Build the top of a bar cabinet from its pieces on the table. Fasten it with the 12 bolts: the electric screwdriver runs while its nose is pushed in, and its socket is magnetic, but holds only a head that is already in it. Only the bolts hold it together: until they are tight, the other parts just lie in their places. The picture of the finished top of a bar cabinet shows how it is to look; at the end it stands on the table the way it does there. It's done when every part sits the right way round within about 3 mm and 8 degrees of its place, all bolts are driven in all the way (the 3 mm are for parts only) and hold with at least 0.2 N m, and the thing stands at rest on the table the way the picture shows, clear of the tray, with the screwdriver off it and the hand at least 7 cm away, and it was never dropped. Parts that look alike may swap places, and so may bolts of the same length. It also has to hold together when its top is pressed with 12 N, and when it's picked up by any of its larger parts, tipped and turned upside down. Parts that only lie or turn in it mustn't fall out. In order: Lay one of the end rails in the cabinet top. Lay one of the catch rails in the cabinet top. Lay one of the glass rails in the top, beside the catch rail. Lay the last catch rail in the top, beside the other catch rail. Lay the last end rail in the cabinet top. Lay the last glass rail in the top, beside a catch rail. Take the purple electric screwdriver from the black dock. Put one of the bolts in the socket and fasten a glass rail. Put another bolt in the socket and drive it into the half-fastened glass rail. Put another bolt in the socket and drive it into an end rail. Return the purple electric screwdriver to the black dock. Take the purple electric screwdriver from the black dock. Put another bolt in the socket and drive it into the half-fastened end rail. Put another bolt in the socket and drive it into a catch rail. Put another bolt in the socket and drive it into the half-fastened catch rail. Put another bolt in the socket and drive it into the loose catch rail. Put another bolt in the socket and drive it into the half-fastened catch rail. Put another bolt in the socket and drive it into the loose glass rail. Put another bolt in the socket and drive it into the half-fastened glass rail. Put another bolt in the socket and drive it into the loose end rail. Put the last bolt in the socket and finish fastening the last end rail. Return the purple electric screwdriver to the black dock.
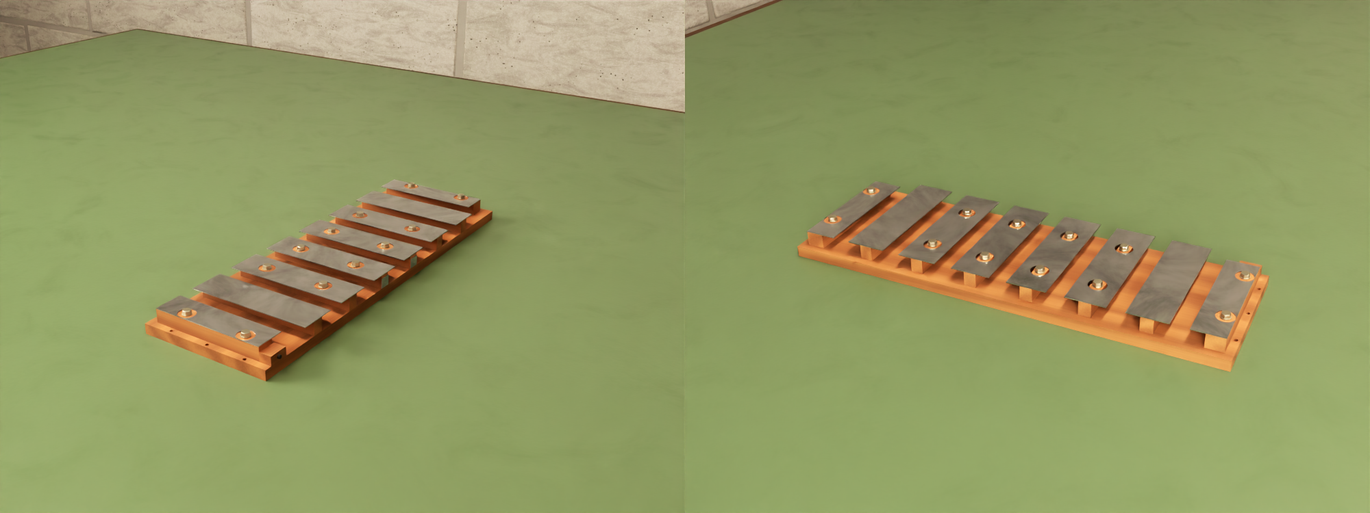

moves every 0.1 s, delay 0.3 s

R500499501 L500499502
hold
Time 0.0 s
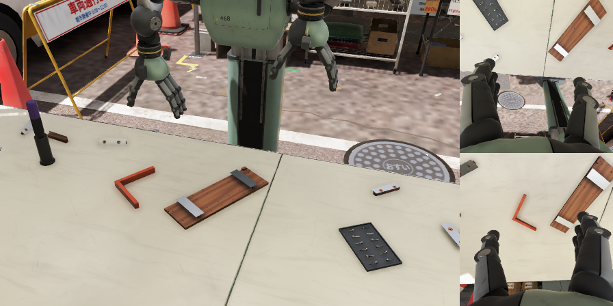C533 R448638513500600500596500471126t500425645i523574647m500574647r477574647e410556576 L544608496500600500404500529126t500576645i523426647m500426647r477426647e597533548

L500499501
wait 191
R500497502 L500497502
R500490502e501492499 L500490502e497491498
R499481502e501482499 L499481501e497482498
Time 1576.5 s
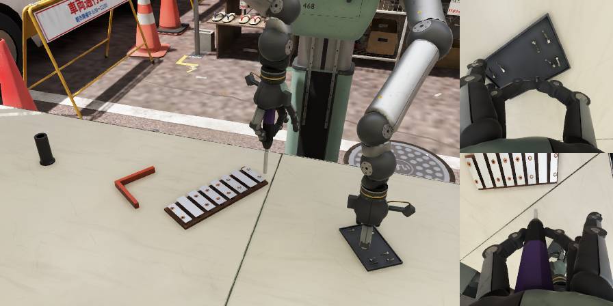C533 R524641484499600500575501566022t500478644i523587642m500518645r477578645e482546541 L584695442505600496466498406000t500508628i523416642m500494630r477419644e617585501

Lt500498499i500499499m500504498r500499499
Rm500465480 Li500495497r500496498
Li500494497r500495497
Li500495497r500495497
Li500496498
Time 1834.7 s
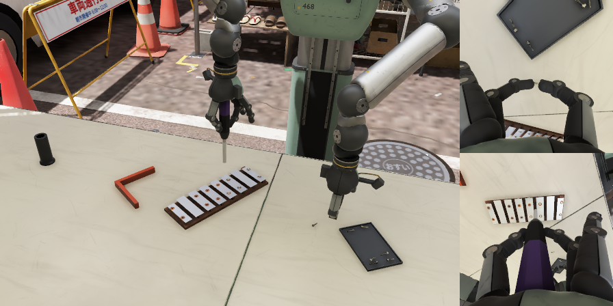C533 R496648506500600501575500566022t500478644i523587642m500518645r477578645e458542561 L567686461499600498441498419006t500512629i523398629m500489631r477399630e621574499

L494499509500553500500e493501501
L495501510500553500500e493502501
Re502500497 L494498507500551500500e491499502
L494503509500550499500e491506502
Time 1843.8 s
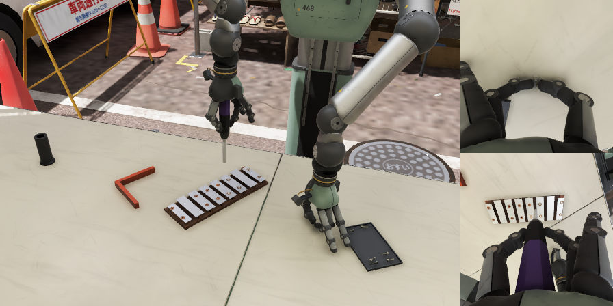C533 R496648506500600500575500566022t500478644i523587642m500518645r477578645e458543562 L557703465496600495452503588006t500512628i523398630m500489630r477399630e609581502

L502500501t500496501m500505501
Lt500496500m500504500
Lt500500499m500503498r500499499
L502499501t500499498i500503502m500505496r500502501
L502496501i500505504r500504503
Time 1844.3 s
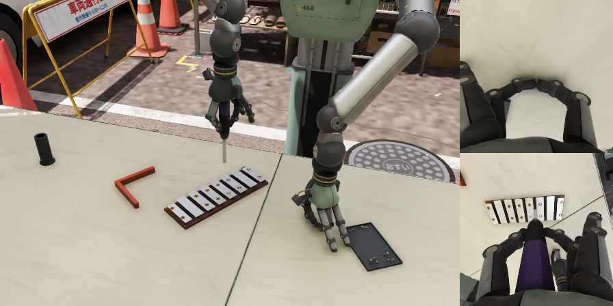C533 R496648506500600501575500566022t500478644i523587642m500518645r477578645e458543562 L557702465496600495452503588000t500508629i523398630m500493631r477399630e609581502

L502492501t500497498i500505504r500504503
L502488501i500506505m500506497r500503502
L502485501t500496498i500506505r500501501
L502486502i500507505m500507497r500501501
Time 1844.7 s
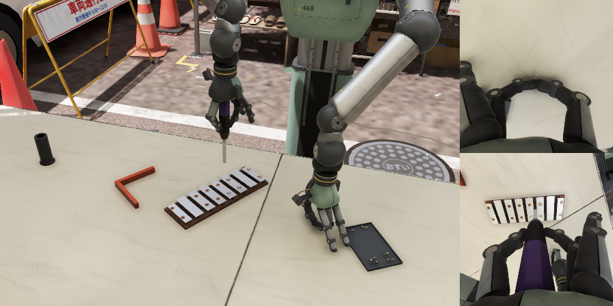C533 R496648506500600501575500566022t500478644i523587642m500518645r477578645e458543562 L558702465496600495452503588000t500509628i523401632m500494630r477404635e610580501

L501489502i500507505r500501500
Lm500507496r500502501
Lt500495497i500505503
Li500502501r500505503
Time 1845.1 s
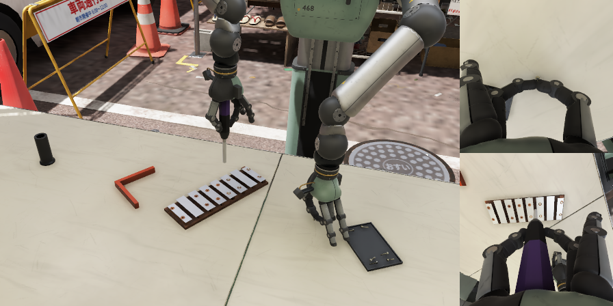C533 R496648506500600501575500566022t500478644i523587642m500518645r477578645e458543562 L558696466496600495452503588000t500509629i523409638m500495630r477409639e612576501

Li500502501r500506503
Li500502501r500505503
Li500503502r500504502
Lr500504502
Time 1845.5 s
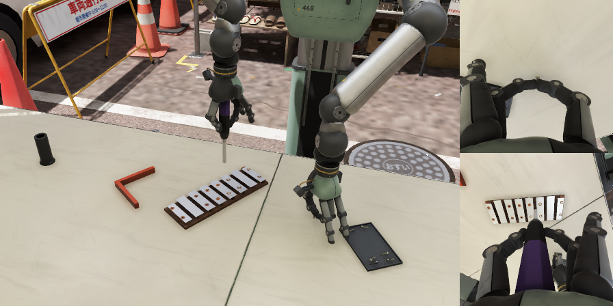C533 R496648506500600501575500566022t500478644i523587642m500518645r477578645e458543562 L558696466496600495452503588000t500509629i523414641m500495631r477414642e612575501

Li500502501
Lt500497498i500499499m500505497
Li500497498m500504498r500499499
Li500497498r500496498
Lr500495497
Li500499499r500495497
Li500499499
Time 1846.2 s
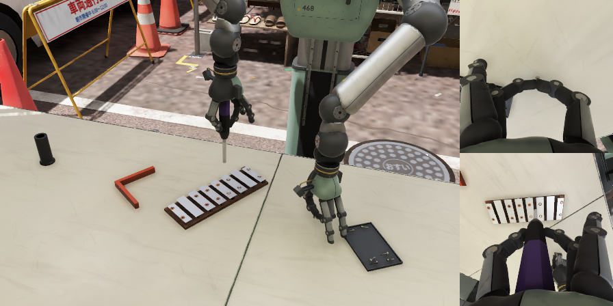C533 R496648506500600501575500566022t500478644i523587642m500518645r477578645e458543562 L558696466496600495452503588000t500508629i523415642m500495630r477418643e612575501

Li500498499
Lr500498499
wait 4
Li500500499
hold
hold
Li500499500
hold
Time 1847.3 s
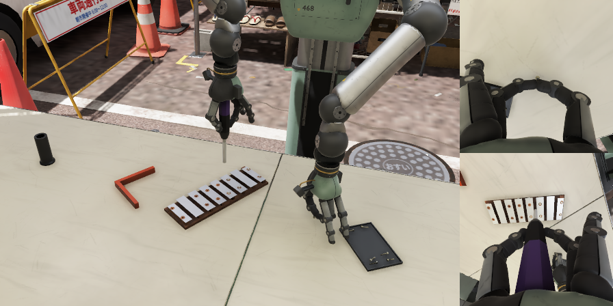C533 R496648506500600501575500566022t500478644i523587642m500518645r477578645e458543562 L558696466496600495452503588000t500508629i523413640m500495630r477412640e612575501

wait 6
Li500501500r500501500
Lr500501501
Li500501501r500501501
Li500501501r500501501
hold
Li500501500
Lr500501500
Li500501500
Lr500501500
hold
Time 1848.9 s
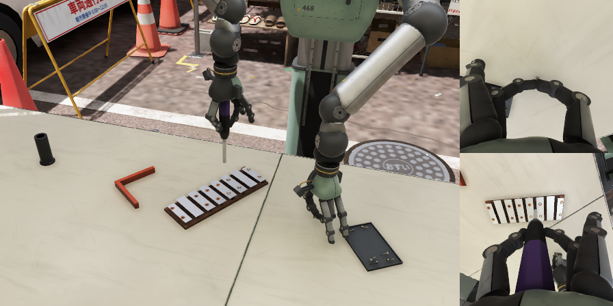C533 R496648506500600501575500566022t500478644i523587642m500518645r477578645e458543562 L558696466496600495452503588000t500508629i523414641m500495630r477414641e612575501

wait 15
L502498501
R503498500 L501495501500498501500
R505497499500501500500 L501490501500495502500
R507497498 L501485501501486505500
R510497497500502500500 L501483502502477508500
R512497495 L500482502505467511500
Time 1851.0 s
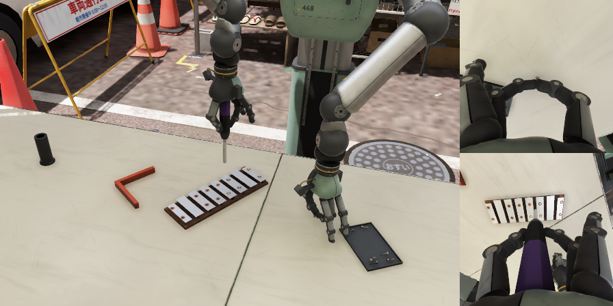C533 R497648506500600501576500565022t500478644i523587642m500518645r477578645e459543561 L558694466495600495449502586000t500508629i523415641m500495630r477415641e613574500

R512497493500502501500 L499483503507459513500
R512496492500503501500 L498486503509455514500
R513496493499502500500 L497489502512454514500
R513496493499502500500 L497491503515453515500
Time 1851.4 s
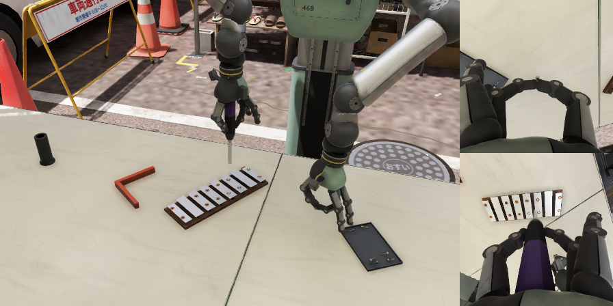C533 R501647503500600501578500563022t500478644i523587642m500518645r477578645e462543558 L557686466482598495415487552000t500508629i523415641m500495630r477415641e627574498

R512496494500502500500e512498489 L497492504516454515500
R512495494500503500500 L499493503518456515500
R512495493 L499494503521456515500
R512497493500502500500 L499498503523457514500
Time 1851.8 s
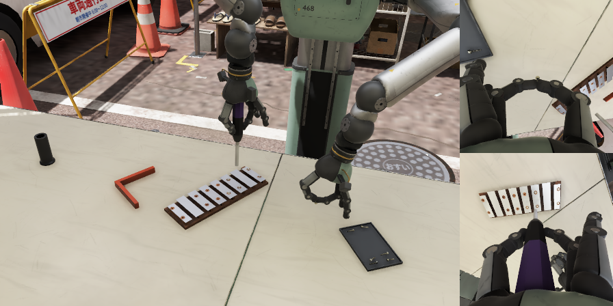C533 R505646500500600500579500561022t500478644i523587642m500518645r477578645e465543555 L555683467466594495407466490000t500508629i523415641m500495631r477415641e639580498

R512497493500502500500 L498500503525458515500
R512497493500503500500 L498501504527460515500
R512497494500503500500 L498501504529462514500
R512497494499502500500 L498503504531463514500
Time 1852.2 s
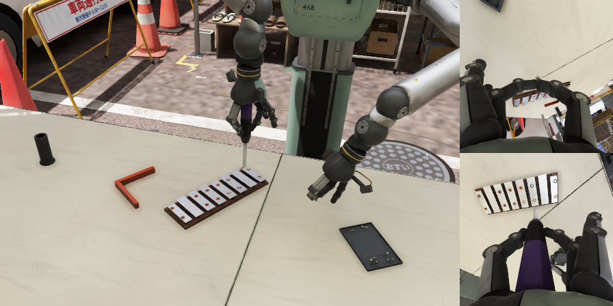C533 R511645496500600501582500558022t500478644i523587642m500518645r477578645e470543550 L554681468446584496452465419000t500508629i523415641m500495631r477415641e656593504

R512497494499502500500 L498505504533464514500
R512497493500502500500 L497506504534466514500
R512497493500502500500 L497506503535468514500
R512496493500503500500 L497505503537469513500
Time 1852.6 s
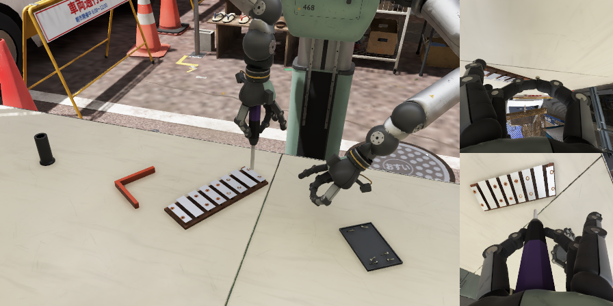C533 R516645493500600500584500555022t500478644i523587642m500518645r477578645e474543548 L553682469433574497504500400000t500508629i523415641m500495631r477415641e662602509

R512496493500503500500 L497503504539471514500
R511496493500502500500 L497501504540473514500
R511496493500502500500 L497501504542474513500
R512496493499502500500e514499493 L496500503543477513500
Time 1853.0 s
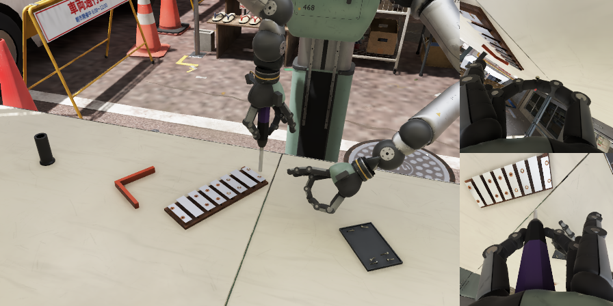C533 R522644489499600501586500551022t500478644i523587642m500518645r477578645e480544544 L551684470418557498544561434000t500508629i523415641m500495630r477415641e665617518

R512497494499502500500 L496499504544480514500
R512496494500503500500 L497498505545481514500
R513495494500503500500 L497498505545483513500i500501501r500501501
R513496495 L496499503546486513500i500504502m500505497r500504502
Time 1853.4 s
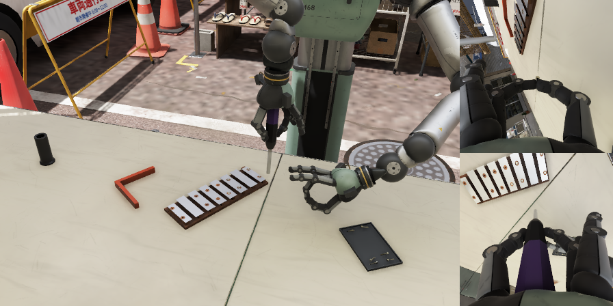C533 R527643486499600500587500549022t500478644i523587642m500518645r477578645e484544542 L550684471409542498542591494000t500508629i523415641m500495631r477415641e665625524

R512498495500502500500 L495499503548488513500i500505503r500505503
R511498494 L495499504548491513500t500496498i500505503r500505503
R510498494 L496499503546493513500i500504502r500504502
R511499494499501500500 L497499503542495511500
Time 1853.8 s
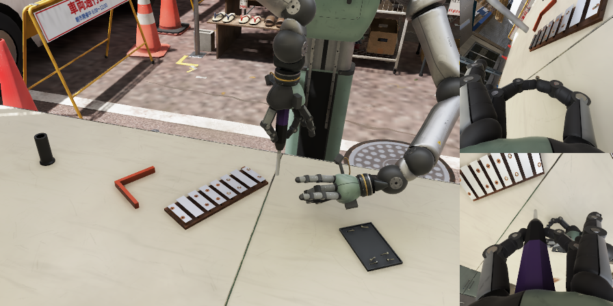C533 R534642483499600501589500545022t500478644i523587642m500518645r477578645e491544539 L548684472402520498513569571000t500508629i523418643m500495630r477418643e658636533

R512500494 L497499504535498509500
R511501494 L498499503524499507500i500501500r500501500
R511502494 L499499502515500504500
R511502494 L499499502507500502500t500497498i500499499m500504498r500499499
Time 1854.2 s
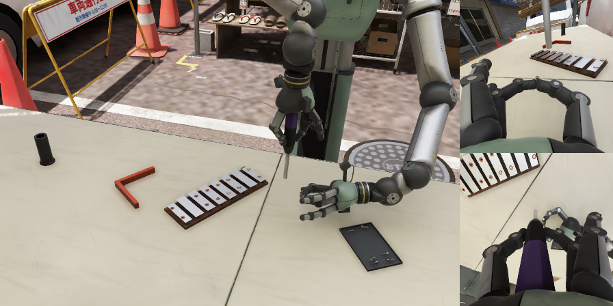C533 R538642479499600500590501544022t500478644i523587642m500518645r477578645e497546536 L546683473400503498499515599000t500508629i523422645m500495631r477422645e649640535

R512501495 Li500496498r500496498
R511501494 L500499502500500500500i500495498r500495498
R509501494 Li500495498r500495498
R507502496
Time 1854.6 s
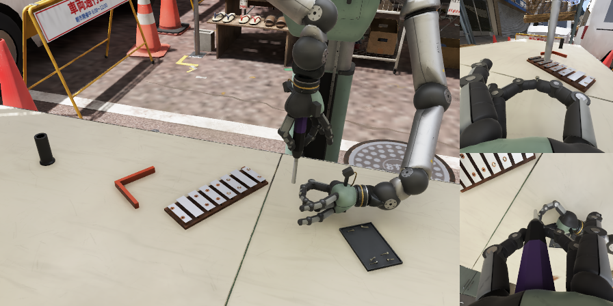C533 R544644476499600500590500544022t500478644i523587642m500518645r477578645e503548534 L546684473400499498498500600000t500508629i523421644m500495631r477421644e646641534

R504502498 Li500498499r500498499
R502503500
R500502501
R499501502
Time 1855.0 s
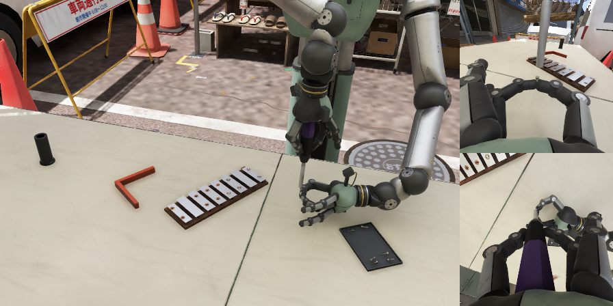C533 R547645474499600500590501544022t500478644i523587642m500518645r477578645e508550533 L546684473400499498498500600000t500508629i523416642m500495631r477417642e646640534

R499500502
L500498501
R499499501
hold
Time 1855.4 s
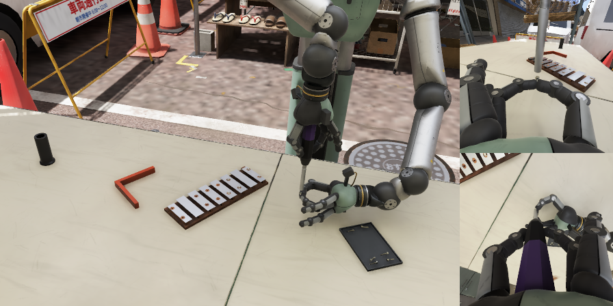C533 R548647474499600500590501544022t500478644i523587642m500518645r477578645e508550533 L546683473400499498498500600000t500508629i523416642m500495631r477416642e646640534

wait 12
R500498502
Lm500503498
hold
hold
Lm500504498
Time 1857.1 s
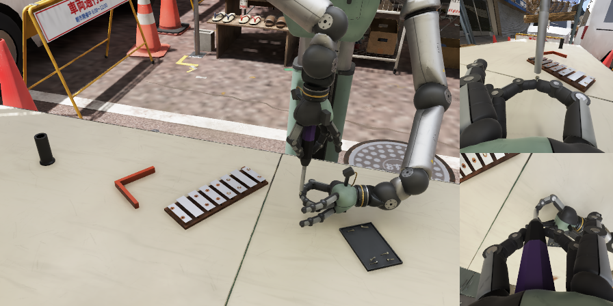C533 R548647473499600500590501544022t500478644i523587642m500518645r477578645e508551533 L546683473400499498498500600000t500508629i523416642m500495631r477416642e646640534

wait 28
Lm500504499
hold
hold
hold
Lt500496497
Rm500465480
hold
R499500502500502500500
R498502502500503500500
R498504502500502500500
R498505502
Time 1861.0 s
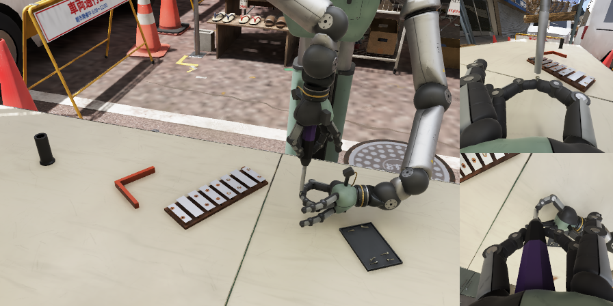C533 R548647473499600500590501544022t500478644i523587642m500518645r477578645e508551533 L546683473400499498498500600000t500508629i523416642m500495631r477416642e646640534

R499503502
R499500502
hold
hold
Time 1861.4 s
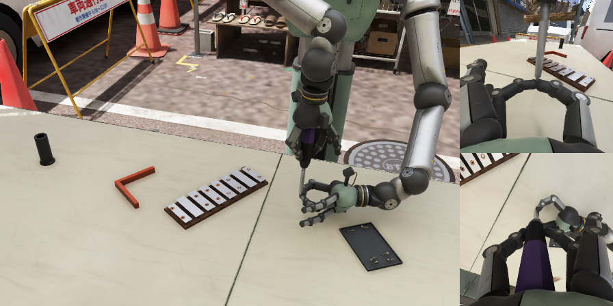C533 R547649474499600500591501541022t500478644i523587642m500518645r477578645e508552532 L546683473400499498498500600000t500508629i523416642m500495631r477416642e646640534

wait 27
R499500501
hold
hold
R500497502
R499495502 L499498502
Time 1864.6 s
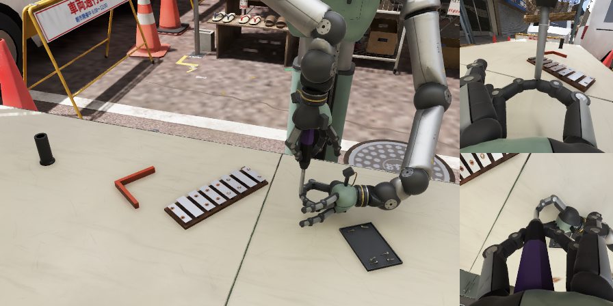C533 R547650474499600500591500541022t500478644i523587642m500518645r477578645e508553532 L546683473400499498498500600000t500508629i523416642m500495631r477416642e646640534

hold
R499497502
hold
hold
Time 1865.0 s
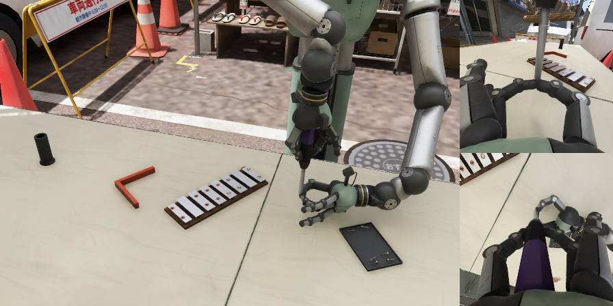C533 R547649474499600500591500541022t500478644i523587642m500518645r477578645e507552532 L546683473400499498498500600000t500508629i523416642m500495631r477416642e646640534

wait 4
Li500501500m500504497r500501500
Li500503502r500503502
Li500504502r500504502
Li500504502m500505498r500504502
Li500504502
Lr500502501
Lr500502501
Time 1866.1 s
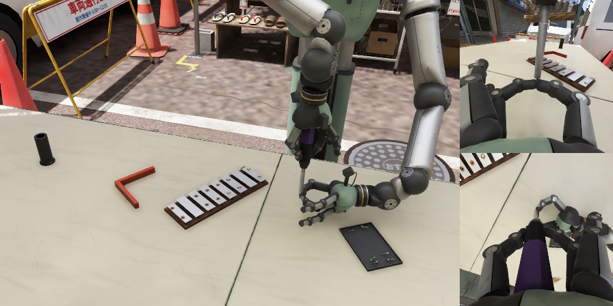C533 R547649474499600500591500541022t500478644i523587642m500518645r477578645e507552532 L546683473400499498498500600000t500508629i523420644m500494631r477420644e646640534

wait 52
Lt500498498m500502499
Lt500501500m500501500
Lm500499500
Lt500501500
Lt500501500m500498500
Lt500503500i500497499m500497500r500497499
Lt500504500i500487493m500495500r500487493
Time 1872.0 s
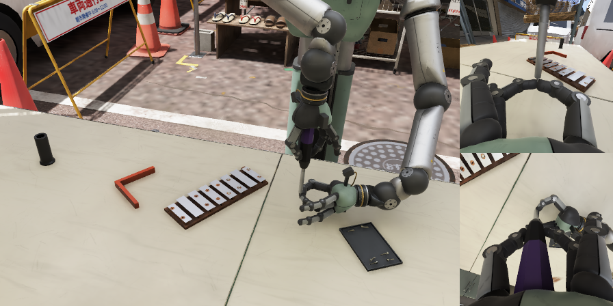C533 R547649474499600500591500541022t500478644i523587642m500518645r477578645e507552532 L546683473400499498498500600000t500509629i523422645m500494631r477422645e646640534

Lt500503500i500486492r500486492
Li500487491r500484490
Li500488491r500488491
Li500490492r500491493
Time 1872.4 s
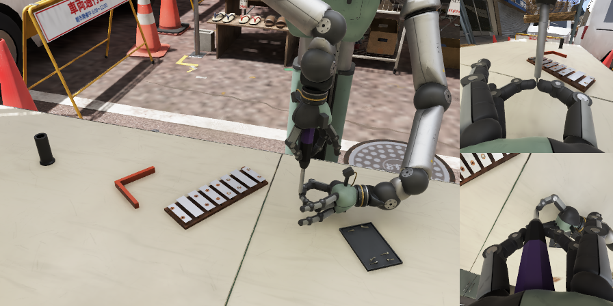C533 R547649474499600500591501541022t500478644i523587642m500518645r477578645e507552532 L546683473400499498498500600004t500512629i523415642m500490631r477415641e646640534

Lr500496496
R498498502 L501499502i500496497
R494497501 L505500502
R487495503e494495502 L510501501496500498500i500499499
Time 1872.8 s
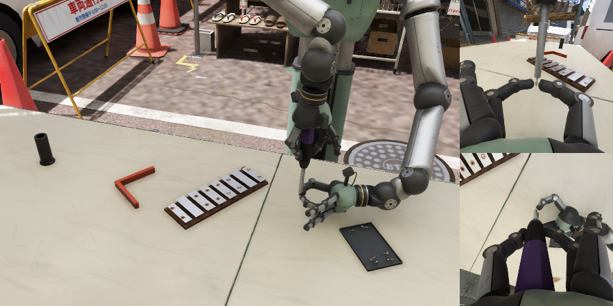C533 R547649474499600500591501541022t500478644i523587642m500518645r477578645e507552532 L546683473400499498498500600006t500513629i523401632m500489631r477402633e646640534

R480494506 L514500500491500494500
R474495510500498499500 L516499499483502490500
R468498516500496499500 L518500497473504485500e528487495
R464501520500495500500 L517499495466507481500
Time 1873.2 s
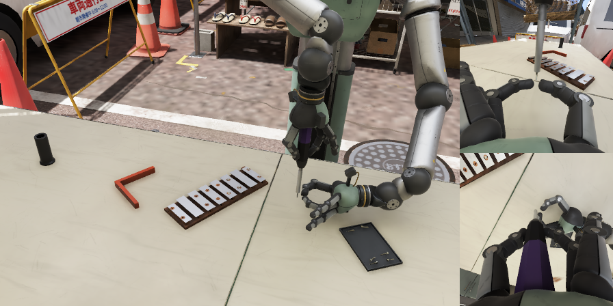C533 R543648474499600500591501541022t500478644i523587642m500518645r477578645e503550533 L549684473400502498498504600006t500513629i523398630m500489631r477402634e650640535

R462503522501494500500 L515499494462510478500
R460504525501493500500 L514498493460514477500
R458504528501493500500e464495520 L514498494461519476500
R459504528501493500500 L513498494463523476500
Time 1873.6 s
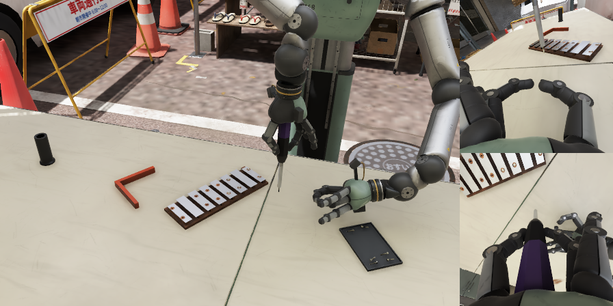C533 R529648480500600500588500547022t500478644i523587642m500518645r477578645e488548539 L557685471403526500512544589007t500513629i523398629m500489631r477402634e663633532

R459505525501493500500 L512497493464526476500
R460506523500493500500 L512497493467529477500
R461507524500493500500 L513498493470532477500
R467508523501495500500e474508520 L512499494474535477500
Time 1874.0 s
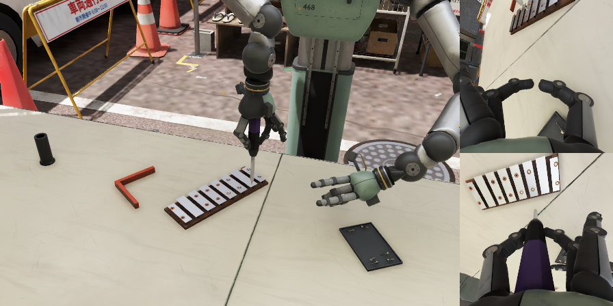C533 R513651490500600502584499555022t500478644i523587642m500518645r477578645e475547545 L563685468417556502549572549007t500513629i523398629m500489631r477403634e668624525

R474509519501496500500 L512499492477537477500r500496496
R482510513500497500500 L512499491480539477500
R491509507500498500500 L511500493484541477500
R497506504 L510501494489541478500
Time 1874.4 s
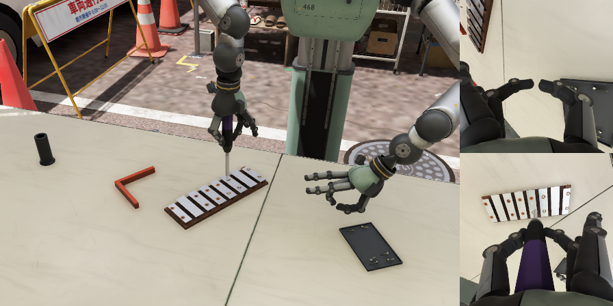C533 R495655501500600502577499563021t500478644i523587642m500517645r477578645e460549557 L570686465447585504582552476007t500513629i523398629m500489631r477403634e659606510

R499503502 L510503494493540479500r500496497
R500502502 L509504495496536481500e444478491
R501501501 L506505497498529485500e450480495
R501499501 L504505499499519490500r500496496
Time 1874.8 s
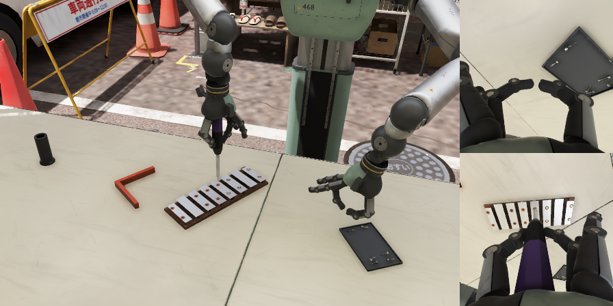C533 R491659503500600502576498565021t500478644i523587642m500517645r477578645e458551558 L575687461477597506565520427007t500513629i523398629m500489631r477403634e646597503

R501498501 L503505500500510495500e475494502
R501498501 L502504501r500496497
L501501501500501500500r500498498
Lr500497497
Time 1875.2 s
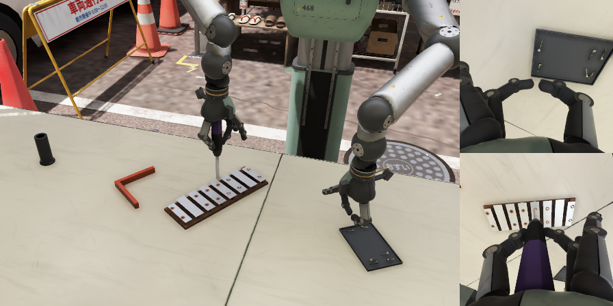C533 R491660503500600502576498565021t500478644i523587642m500517645r477578645e458551558 L579690459504600507529506404007t500513629i523398629m500489631r477400632e626589500

hold
hold
hold
hold
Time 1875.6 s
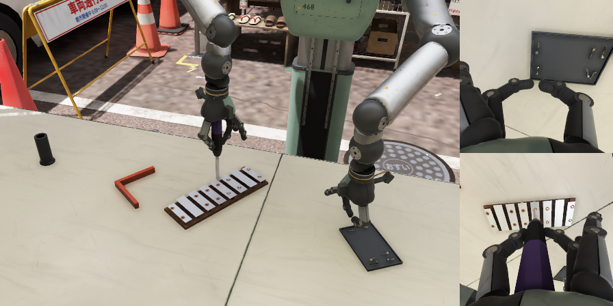C533 R491660503500600502576498565021t500478644i523587642m500517645r477578645e458551558 L579690459504600507527506404007t500513629i523398629m500489631r477398630e625589500

hold
hold
hold
hold
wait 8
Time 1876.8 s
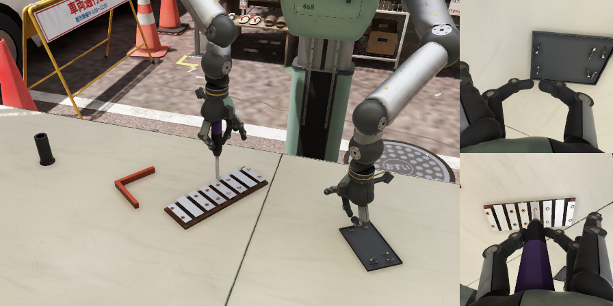C533 R491660503500600502576498565021t500478644i523587642m500517645r477578645e458551558 L579690459504600507527506404007t500513629i523398629m500489631r477397629e625589500

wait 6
R501500500
R501501499
R501501499
R501500500
R501500501
R501500502
